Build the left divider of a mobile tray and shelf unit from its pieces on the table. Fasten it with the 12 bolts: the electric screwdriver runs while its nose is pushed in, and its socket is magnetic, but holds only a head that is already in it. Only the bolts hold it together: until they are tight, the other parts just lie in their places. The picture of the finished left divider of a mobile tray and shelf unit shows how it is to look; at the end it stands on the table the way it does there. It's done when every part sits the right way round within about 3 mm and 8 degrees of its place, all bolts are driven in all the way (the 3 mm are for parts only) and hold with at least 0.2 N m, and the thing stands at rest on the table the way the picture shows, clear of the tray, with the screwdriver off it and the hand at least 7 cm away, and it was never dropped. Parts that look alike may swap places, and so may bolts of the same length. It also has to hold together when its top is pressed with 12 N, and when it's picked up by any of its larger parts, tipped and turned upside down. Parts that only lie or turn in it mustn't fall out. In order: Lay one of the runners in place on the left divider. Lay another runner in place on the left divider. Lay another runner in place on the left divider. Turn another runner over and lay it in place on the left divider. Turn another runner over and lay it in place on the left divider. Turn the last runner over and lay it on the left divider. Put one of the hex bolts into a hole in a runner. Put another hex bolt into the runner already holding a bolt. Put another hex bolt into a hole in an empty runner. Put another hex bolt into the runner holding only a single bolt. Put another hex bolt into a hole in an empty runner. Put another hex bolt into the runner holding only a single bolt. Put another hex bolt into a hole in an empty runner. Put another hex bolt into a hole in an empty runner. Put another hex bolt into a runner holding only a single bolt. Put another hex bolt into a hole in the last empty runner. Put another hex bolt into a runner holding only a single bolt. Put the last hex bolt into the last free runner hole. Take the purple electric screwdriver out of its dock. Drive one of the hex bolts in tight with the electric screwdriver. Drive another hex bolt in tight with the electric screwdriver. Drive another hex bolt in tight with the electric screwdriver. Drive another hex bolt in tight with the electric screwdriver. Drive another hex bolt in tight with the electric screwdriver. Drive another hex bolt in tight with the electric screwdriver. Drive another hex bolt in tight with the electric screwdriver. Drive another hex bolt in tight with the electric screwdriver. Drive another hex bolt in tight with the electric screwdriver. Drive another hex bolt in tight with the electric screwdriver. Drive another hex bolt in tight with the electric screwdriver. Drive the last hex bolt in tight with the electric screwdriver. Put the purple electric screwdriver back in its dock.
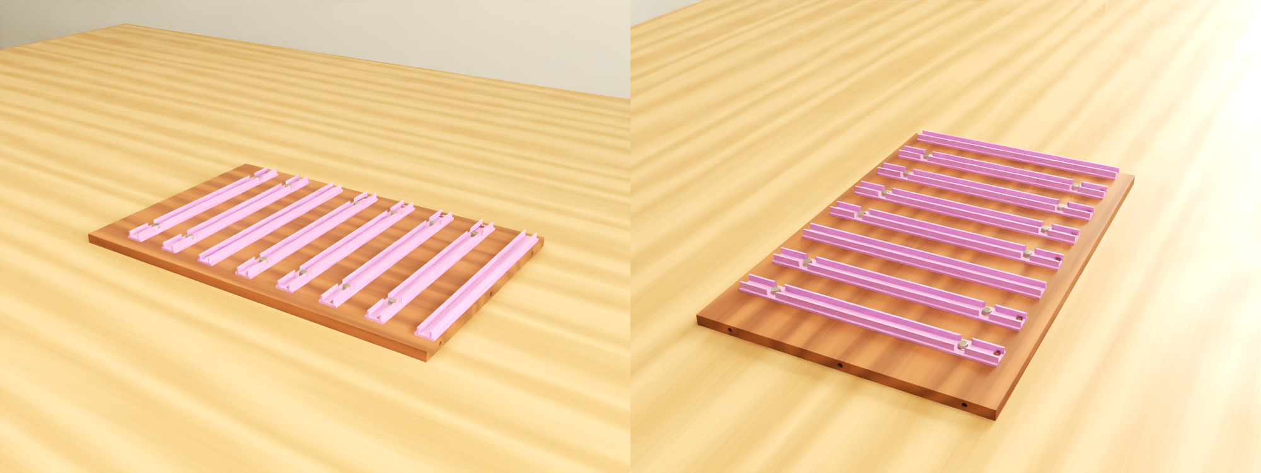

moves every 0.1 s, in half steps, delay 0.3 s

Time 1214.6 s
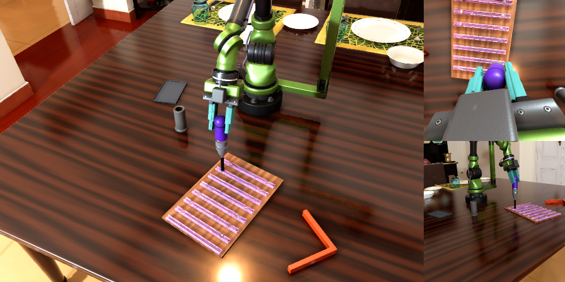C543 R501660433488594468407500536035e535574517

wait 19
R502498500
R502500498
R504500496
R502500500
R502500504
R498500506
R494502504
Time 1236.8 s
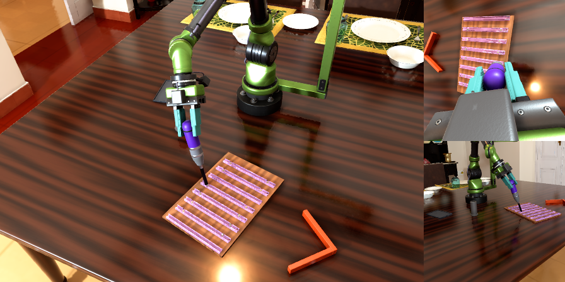C543 R480661430506583444410528533035e526576509

hold
hold
hold
R500502498
hold
hold
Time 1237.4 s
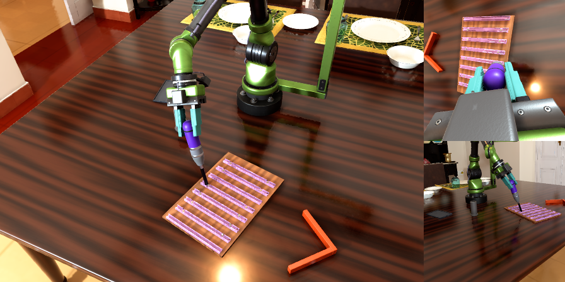C543 R480662430506583444410528533035e526576509

R500502500
hold
hold
hold
R502500496
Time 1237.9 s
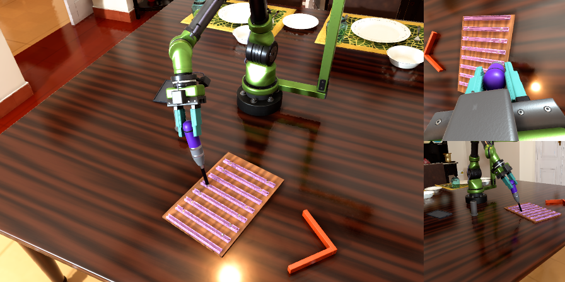C543 R480662430506583444410529533035e526576509

R504500494
R504498494
hold
R504496492502500502500
R509494487506502506500
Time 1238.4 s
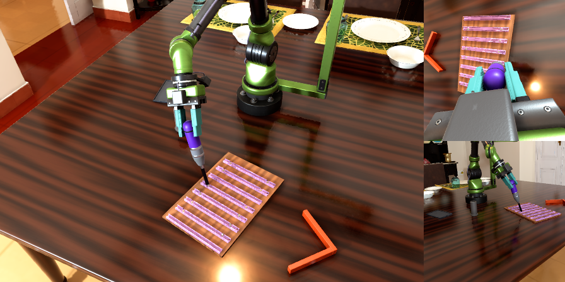C543 R481662430506583445410528533035e526576509

R515492481511500511500
R520492475515500513500
R522492471519500515500
R524492469521500517500
R524494469519500517500
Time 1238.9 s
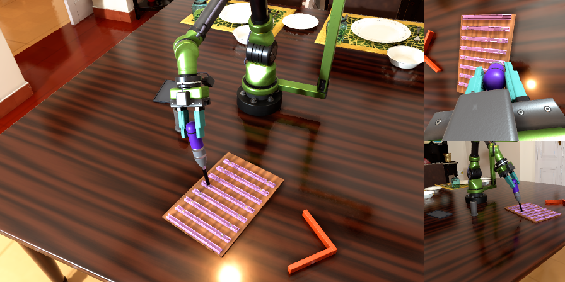C543 R483661427502586450409522534035e528576509

R522496473517500513500
R513496483509500509500
R504498492
R500498498500500500500
hold
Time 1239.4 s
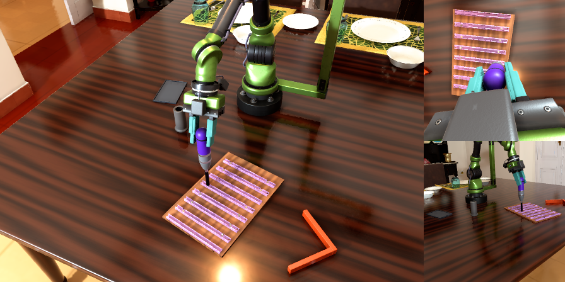C543 R489660420489593466407502537035e531577503

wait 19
R502500500
R502502498
R502502500
R502502504
R500502504
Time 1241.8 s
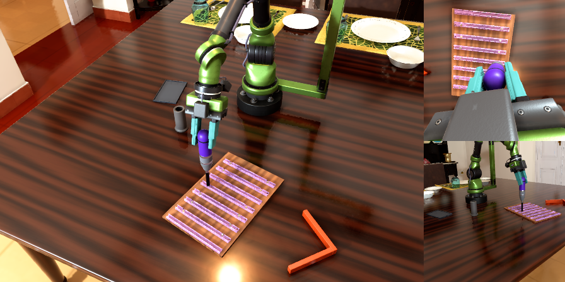C543 R490660419487594467407500537035e531578502

R496502502
R498502498
R500500496
R502500498
R500500502
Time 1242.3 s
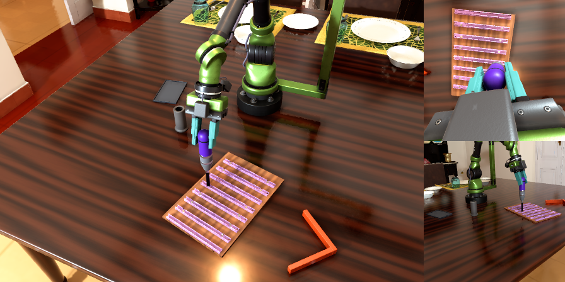C543 R490660419488594467407501536035e531578502

R500502502
hold
R502506500
R502510500
R502510500
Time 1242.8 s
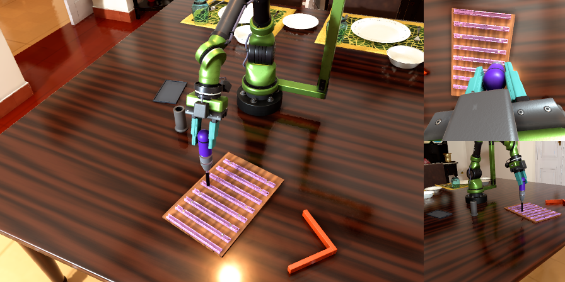C543 R490660419487594467407500537035e531578502

R500510500
R500510502
R500508504
R498508502
R498510498
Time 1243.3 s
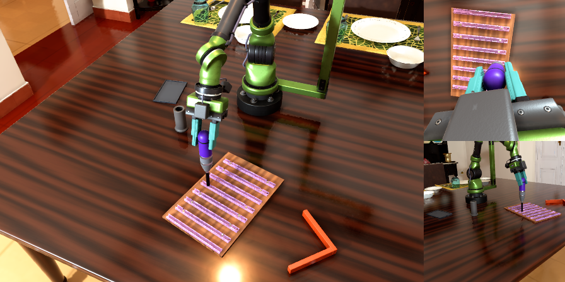C543 R490661419487594467407500537035e531578501

R500510496
R504508498
R504508502
R502508506
R498510504
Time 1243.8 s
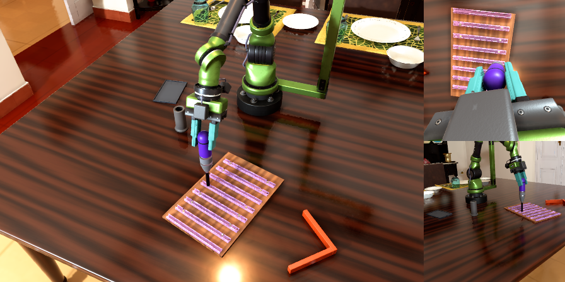C543 R490661419488594468407500537035e531578501

R494510500
R496510498
R500510500
R502510500
R502508500
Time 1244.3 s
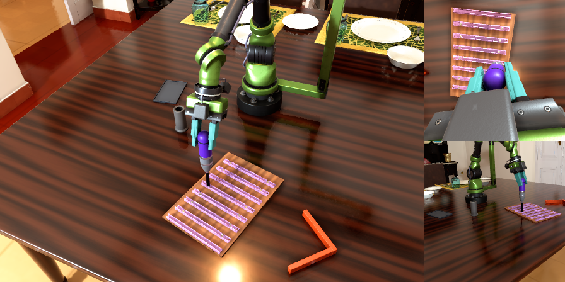C543 R490661419488594467407501536035e531578501

R502508500
hold
hold
R502510500
hold
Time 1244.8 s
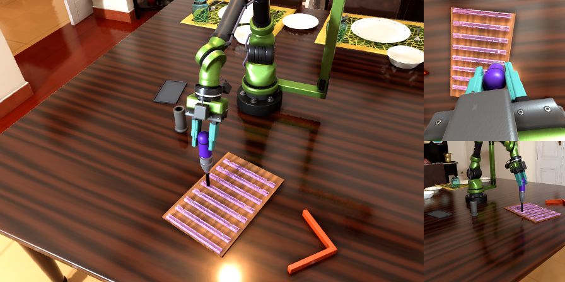C543 R490661419487594467407500537035e531578501

R500510500
hold
hold
hold
hold
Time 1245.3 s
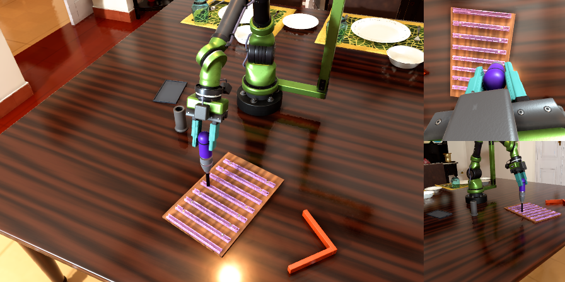C543 R490662419487594468407500537035e531578501

hold
hold
hold
hold
R502510500
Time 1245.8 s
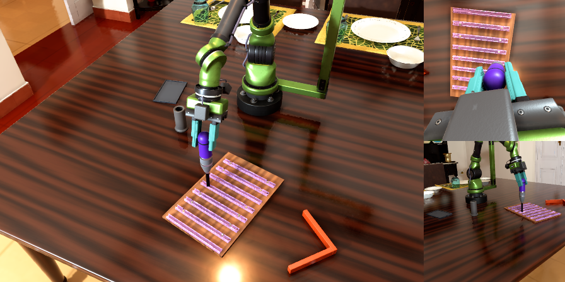C543 R490662419487594468407500537035e531578501

hold
R500510500
hold
hold
hold
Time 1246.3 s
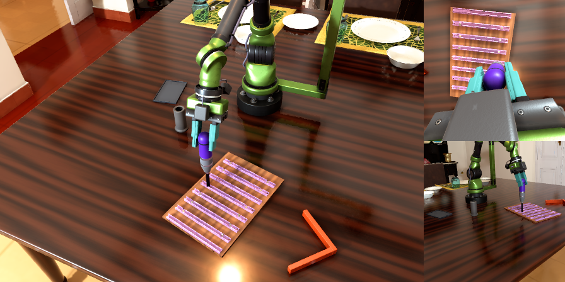C543 R490662419487594468407500537035e531578501

R500510502
hold
hold
hold
hold
